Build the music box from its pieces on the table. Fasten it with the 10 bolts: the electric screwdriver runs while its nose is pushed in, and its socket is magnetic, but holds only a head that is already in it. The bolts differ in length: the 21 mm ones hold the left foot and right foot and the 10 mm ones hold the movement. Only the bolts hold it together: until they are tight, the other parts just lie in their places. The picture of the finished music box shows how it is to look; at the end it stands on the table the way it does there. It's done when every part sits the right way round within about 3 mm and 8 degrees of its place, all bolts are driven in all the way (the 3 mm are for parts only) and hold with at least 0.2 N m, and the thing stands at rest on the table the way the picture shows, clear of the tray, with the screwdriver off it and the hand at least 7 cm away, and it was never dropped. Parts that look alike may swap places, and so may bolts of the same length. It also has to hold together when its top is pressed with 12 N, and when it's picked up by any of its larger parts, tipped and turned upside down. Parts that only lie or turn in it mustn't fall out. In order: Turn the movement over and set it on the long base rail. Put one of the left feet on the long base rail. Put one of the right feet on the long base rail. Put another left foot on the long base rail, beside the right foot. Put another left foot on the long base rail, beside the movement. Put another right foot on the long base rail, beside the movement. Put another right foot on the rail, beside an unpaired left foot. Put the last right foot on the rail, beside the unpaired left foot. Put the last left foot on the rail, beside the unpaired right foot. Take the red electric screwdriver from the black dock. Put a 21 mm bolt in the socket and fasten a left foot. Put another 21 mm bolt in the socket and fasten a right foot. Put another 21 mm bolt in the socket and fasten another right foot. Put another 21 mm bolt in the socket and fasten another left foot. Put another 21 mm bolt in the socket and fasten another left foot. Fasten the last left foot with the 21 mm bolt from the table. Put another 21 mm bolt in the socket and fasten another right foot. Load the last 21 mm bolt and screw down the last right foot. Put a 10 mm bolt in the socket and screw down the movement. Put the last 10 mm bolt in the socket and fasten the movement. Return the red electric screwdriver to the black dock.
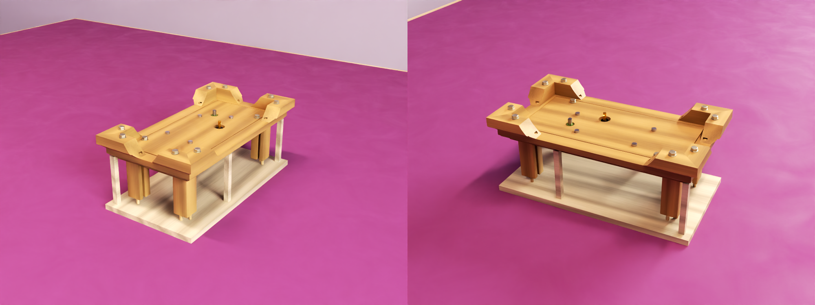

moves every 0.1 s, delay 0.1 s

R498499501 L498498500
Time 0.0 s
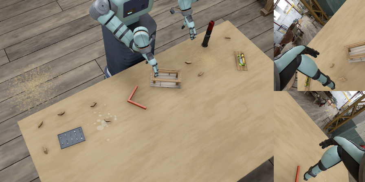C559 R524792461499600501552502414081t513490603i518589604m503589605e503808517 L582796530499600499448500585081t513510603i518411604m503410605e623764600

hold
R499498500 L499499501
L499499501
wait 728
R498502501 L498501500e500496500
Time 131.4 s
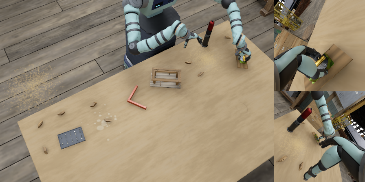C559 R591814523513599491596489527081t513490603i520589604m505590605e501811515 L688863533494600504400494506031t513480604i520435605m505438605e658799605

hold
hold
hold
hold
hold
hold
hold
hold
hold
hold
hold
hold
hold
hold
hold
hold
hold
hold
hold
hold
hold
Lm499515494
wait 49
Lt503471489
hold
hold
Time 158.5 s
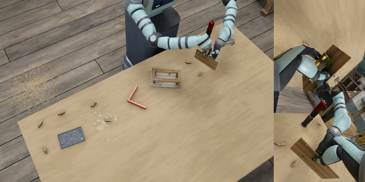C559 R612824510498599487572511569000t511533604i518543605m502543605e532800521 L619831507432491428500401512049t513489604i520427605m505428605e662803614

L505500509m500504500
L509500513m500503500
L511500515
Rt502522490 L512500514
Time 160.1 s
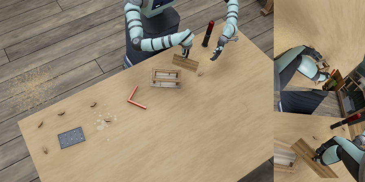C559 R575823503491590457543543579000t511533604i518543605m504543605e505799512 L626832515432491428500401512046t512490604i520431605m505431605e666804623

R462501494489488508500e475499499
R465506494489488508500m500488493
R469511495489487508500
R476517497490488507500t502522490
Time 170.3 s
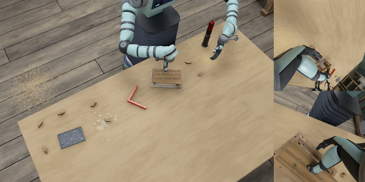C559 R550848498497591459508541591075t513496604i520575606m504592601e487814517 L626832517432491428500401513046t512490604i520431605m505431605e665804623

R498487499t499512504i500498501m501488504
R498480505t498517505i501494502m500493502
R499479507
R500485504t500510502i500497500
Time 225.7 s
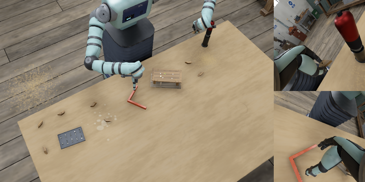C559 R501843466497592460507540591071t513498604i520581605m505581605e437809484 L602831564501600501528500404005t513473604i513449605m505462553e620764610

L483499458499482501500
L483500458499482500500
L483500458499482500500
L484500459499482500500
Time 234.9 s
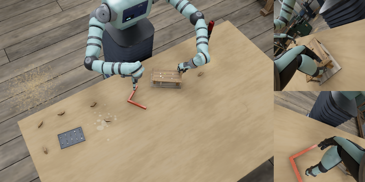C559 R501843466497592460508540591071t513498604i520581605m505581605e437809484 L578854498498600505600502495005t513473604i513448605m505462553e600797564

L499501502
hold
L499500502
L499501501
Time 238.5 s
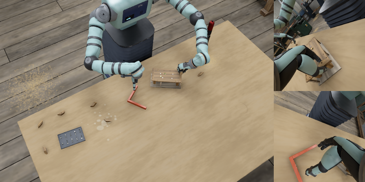C559 R501843466497592460508540591071t513498604i520581605m505581605e437809484 L577854498498600505600502495004t514473604i514451604m505462553e599798564

Lt500504500i500495501
Lt500502500i500495500
Lt500501500i500496500
hold
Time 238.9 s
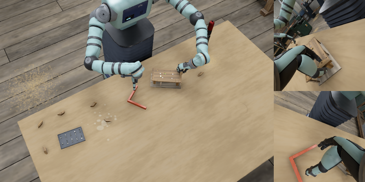C559 R501843466497592460508540591071t513498604i520581605m505581605e437809484 L577854498498600505600502495010t513476604i514446604m505462553e599798564

hold
L500497502i500500501
L500492502
L499487502t500501500m500501503
L499486501t499502500i499499500m500501506
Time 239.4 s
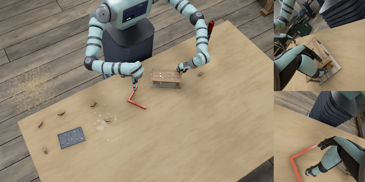C559 R501843466497592460508540592071t513498604i520581605m505581605e437809484 L577853498498600505600502495011t513477604i514444605m505462553e600797564

L499487501t499503500i499498500m500502506
L499492502t500502501m500500505
Lt500502501i500498501m500500504
Li500499500m500500502
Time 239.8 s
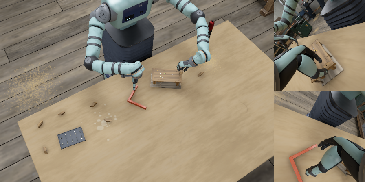C559 R501843466497592460508540591071t513498604i520581605m505581605e437809484 L577849498499600505600502495013t513479604i513443605m505464559e600795564

Lm500500502
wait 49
Rt499499500i498502500m499491499
Rt500496500i496505500m499470488
Rt500493499i494507499m500459468
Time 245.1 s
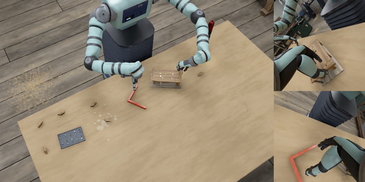C559 R501843466497592460508540591070t513497604i519581605m505579605e437809484 L577849498498600505600502495015t513480605i513442605m505464562e600795564

Rt500493499i495506499m501469462
Rm501486471
hold
Rm500499495
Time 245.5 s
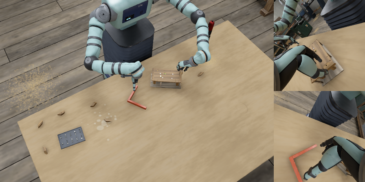C559 R501843466497592460508540591061t513489603i513589604m505537567e437809484 L577849498498600505600502495015t513480605i513442605m505464562e600795564

hold
hold
Li499499501
L502498507501504500500
L506497513501509499500i500499500
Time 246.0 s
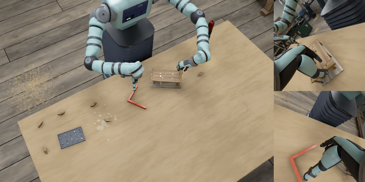C559 R501843466497592460508540591061t513489603i513588604m505536562e437809484 L577849498498600505600502495015t513480605i513441605m505464562e600795564

L509497518502513498500
L510497521502516498500
L510497522502518498500t500501500
L509498522503518498500
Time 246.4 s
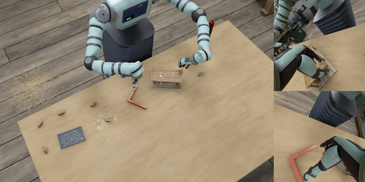C559 R501843466497592460508540592061t513489603i513588604m505536562e437809484 L581848505502600507597500477016t513480605i513441605m505464562e602792566

L509498521503518497500
L508498521503518497500t500501500i500499500
L508498521503518498500
L508499520503518498500t500501500
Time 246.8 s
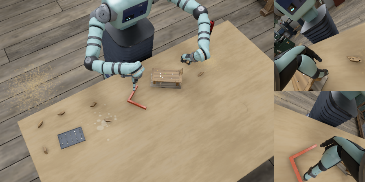C559 R501843466497592460508540592061t513489603i513588604m505536562e437809484 L585848513508599510587498451016t513481605i513440605m505464562e603787567

L508500518502518497500
L507500517502517497500
L506500517503517498500
L507501516503518498500
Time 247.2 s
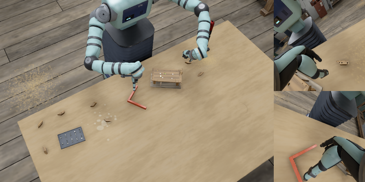C559 R501843466497592460508540592061t513489603i513588604m505536562e437809484 L589848521514599510571497430018t513482605i513439605m505464562e605783568

L506502515503518497500
L506504515502517497500
L506506514502517498500
L505508512503518498500
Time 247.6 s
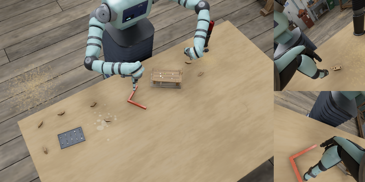C559 R501843466497592460508540592061t513489603i513588604m505536562e437809484 L592850528520598509549498413018t512482605i513439605m505464562e605780569

L504512510502517498500
L503515509502516498500
L501516506502512498500
L499516503501507499500
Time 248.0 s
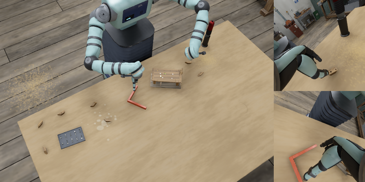C559 R501843466497592460508540591061t513489603i513588604m505536562e437809484 L594856532525597506525500403018t512482605i513439605m505464562e604779568

L499510502
hold
L500499501
hold
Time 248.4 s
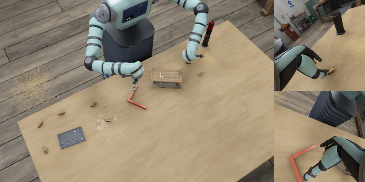C559 R501843466497592460508540591061t513489603i513588604m505536562e437809484 L594861533526596506519501402018t512482605i513439605m505464562e603782566

hold
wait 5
L500505501
L500513500
L499516499499500499500
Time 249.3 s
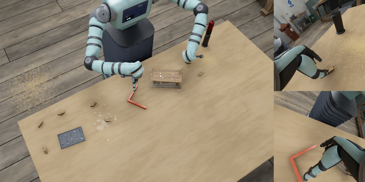C559 R501843466497592460508540591061t513489603i513588604m505536562e437809484 L594863532526596506519501402018t512482605i513439605m505464562e603783566

L499516500
L499514501
L499512501
L498508501
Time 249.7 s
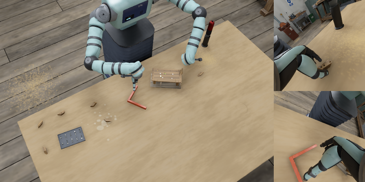C559 R501843466497592460508540591061t513489603i513588604m505536562e437809484 L594870532527596505519500402018t512482605i513439605m505464562e602788565

hold
hold
Lt499499500i500501500
Lt499493500i499506500
Lt499488500i500511500
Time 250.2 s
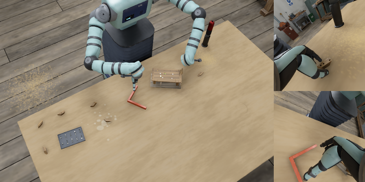C559 R501843466497592460508540591061t513489603i513588604m505536562e437809484 L594872532527596505519500402017t513482605i513440605m505464562e601790564

Lt499497500i500503500
Lt500492498i501507498m500500499
Lt500487497i501510497m500500497
Lt500486496i501511497
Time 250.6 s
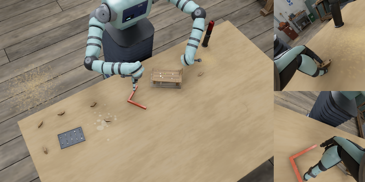C559 R501843466497592461508540592061t513489603i513588604m505536562e437809484 L594872532527596505519499402007t514475604i513448605m505464562e601790564

Lm500500497
Lm500500497
Lt500489497
Lm500500497
hold
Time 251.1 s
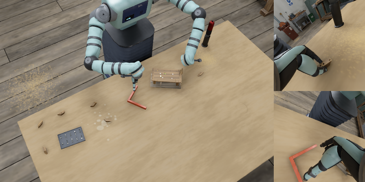C559 R501843466497592460508540591061t513489603i513588604m505536562e437809484 L594872532527596505519499402005t514473604i513449605m506463557e601790564

Lm500500497
R501497502502502499500t500502501i500498501 L500495501
R503494503505506498500t500508502i500492502m500500499 L500486501i502510497m500500498
R504491504508509496500t500515503i500486503m500500497 L500479501498501503500m500499498
R505490504510511495500t500524504i500477503 L499476501495502508500t501490497
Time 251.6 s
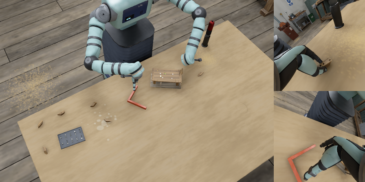C559 R502842466497593464512536592057t513491604i513585605m505536562e437809484 L594869532527596505519499402005t513473604i513448605m506463554e601788565

R505490504511512494500i500482501m500500497 L496476499492503511500
R504490503512513494500t501517501i501484499m500500497 L493478497490504513500
R504491503512513494500t501505500i501495499 L491480494489504515500
R504492502511513494500t500493497i499511498m500501503 L490481492489504515500
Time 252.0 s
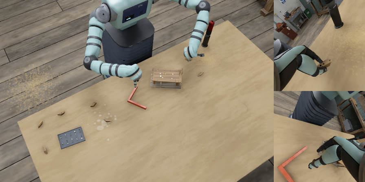C559 R504838468500598480531519593022t513515608i513561607m505536558e436808484 L592860530512599492515491402005t513473604i514448605m506462552e607781572

R503493502511512494500t500488497i499515498m500500505 L488483491490504515500
R503492503512512494500t500487497i499514498 L485484490490504515500
R503492503512513494500t500493498i500506499 L484485490489504515500
R503493503512513494500i500502500 L483485490489504515500
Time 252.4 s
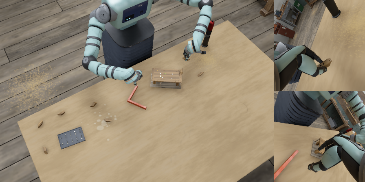C559 R506835469507600497550499587035t513507605i513573605m505537562e434810485 L585852525488597477512478403005t513473604i514448605m506462552e612780578

R503492503511513494500t500501500i500498500 L483486489489505515500
R503493503511512494500 L483487489489505515500
R503493502512512494500t500503500 L483487488489504515500
R502493502512513494500t500509500i500493500m500500499e495514507 L482488487489504515500
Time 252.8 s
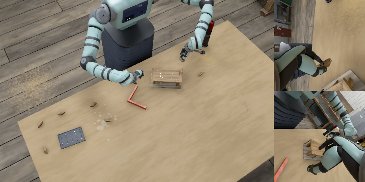C559 R508833471517598513565479573038t513505604i513573605m505536562e431813487 L577846520465586463512465407005t513473604i514448605m506462552e614782581

R502494503512513494500t501516499i501486500m500500497 L481488487489504515500t502490497
R502495503512513494500t501523496i502478497 L480488487489504515500
R502494504511512494500t501519496i502481496m500500497 L479489487488504515500
R502494504511512494500t499491501i499508501m500500502 L477488486488504515500
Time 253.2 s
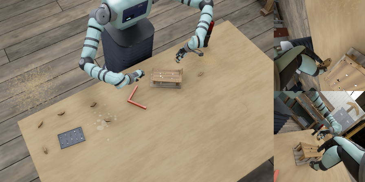C559 R509830472530592526575461554015t514520603i514559605m505537560e427819491 L568840513445569454515454413005t514473604i514448605m506462552e614787582

R502495503512513494500t499486503i498513503m500500502 L477488485489504515500
R502494503512513494500i498512502 L477488484489504515500
R503494503511512494500t499497501i499501500m500500501 L477488484489504515500
R503494503512512494500t500501500m500500501 L477488483489503515500
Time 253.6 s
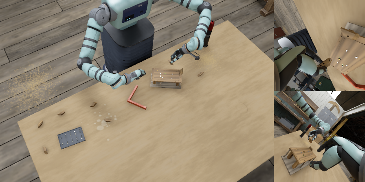C559 R511828473544583534579446530023t513515604i513564606m505537561e422825495 L557834506428546448521444420005t514473604i514448605m506462552e612793580

R503493504512513494500t500505500i500498500 L476488482489503515500
R503493504512513494500t501510499i501493499m500500499 L475488481488504515500
R503494504511513494500t501516497i502486497m500500497 L474487481488504515500
R503493504511513494500t500499500i500499500m500500501 L473485480489504515500
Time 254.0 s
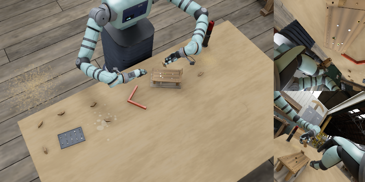C559 R513825474558572538577436504018t513519605i513562605m505536562e419831501 L546829497417520447530437429005t514473604i514448605m506462552e608801575

R503493505512512494500 L472485479489504515500
R503494505512512494500m500500502 L471484479489503514500
R504494505512513494500 L475485482491503512500
R504493505511513493500 L481488487493502509500
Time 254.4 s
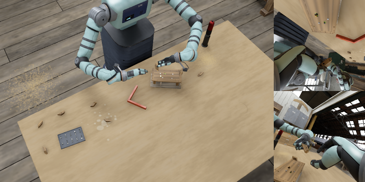C559 R515823476571560537569431478017t513519604i513560605m505536562e415837508 L534821488413493452541434437005t514473604i514448605m506462552e598807566

R504493506511513494500 L487491493495501506500
R506492507512513494500
R506491506511512494500
R505492506509510495500
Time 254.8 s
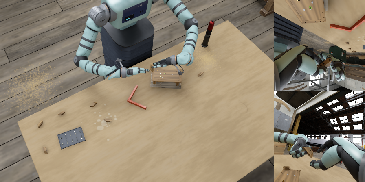C559 R517820477583546531556432453018t513518605i513561605m505536562e412840514 L528818484413481455545434440005t514473604i514448605m506462552e592809562

R503494505506506497500
R501496503
hold
hold
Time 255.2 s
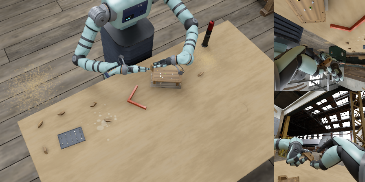C559 R519817479588539527547434441018t513518605i513561605m505536562e410839515 L528818484413481455545434440005t514473604i514448605m506462552e593809562

hold
hold
hold
L500498501
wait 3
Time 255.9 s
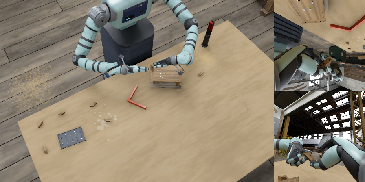C559 R519817479588539527547434441018t513518605i513561605m505536562e410840515 L528818484413481455545434440005t514473604i514448605m506462552e592809562

hold
R504499502500500502500
R508500502500500505500t500501500
R509500503501499507500i500499500
R510501503501499507500
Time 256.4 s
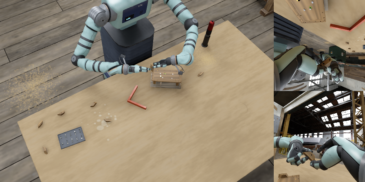C559 R521818479586543527550437441018t513518605i513561605m505536562e409837512 L528818484413481455545434440005t514473604i514448605m506462552e592809562

R510502504500500505500
R509503505
R506502504
R503500503
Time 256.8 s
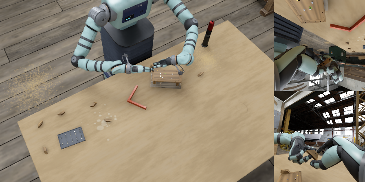C559 R525820480583548528554440441017t513519605i513560605m505536562e410833508 L528818484413481455545434440005t514473604i514448605m506462552e592809562

hold
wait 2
Rt500506500i500494500
Rt499511500i500489500
Rt500504499i500497499
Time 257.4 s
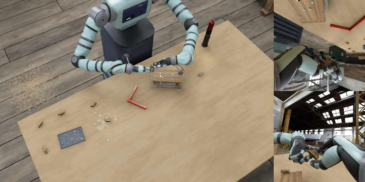C559 R525820480583548528554440441015t513520605i513559605m505536562e411833508 L528818484413481455545434440005t514473604i514448605m506462552e592809562

Rt501507498i501493498m500500498 Lt500491497i501511496
Rt501509497i501491497m500500497
hold
Rm500500497
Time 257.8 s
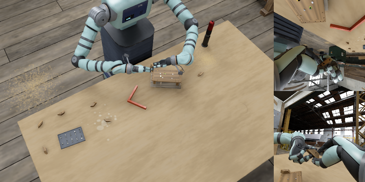C559 R525820480583548528554440441005t513527604i513553605m505536561e411833507 L528818484413481455545434440005t514473604i513449605m506462552e592809562

Rt500508498i501491497
Rm500500497
hold
Rm500500497
hold
Rm500500498
Rm500501498
